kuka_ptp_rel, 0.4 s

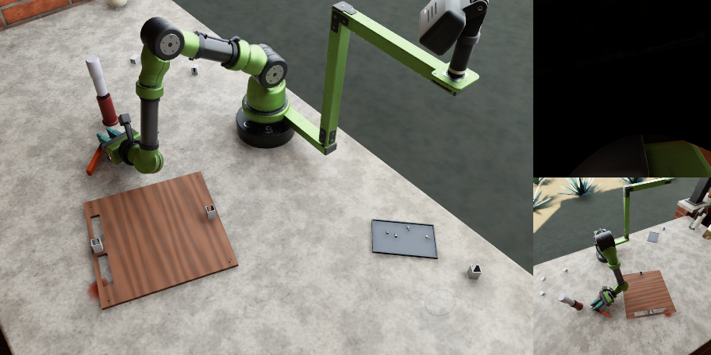R joints 6 52 6 114 -125 95 -44, 390 -211 39, 12 -96 -24, 99 13 0, 20. Camera 659 857 970, -41 -54 -74, -79 61 0

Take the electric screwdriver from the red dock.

PTP_REL {A1 3.56, A2 -7.85, A3 4.50, A4 4.89, A5 3.38, A6 -2.05, A7 -0.67}
GRIP(60.2)
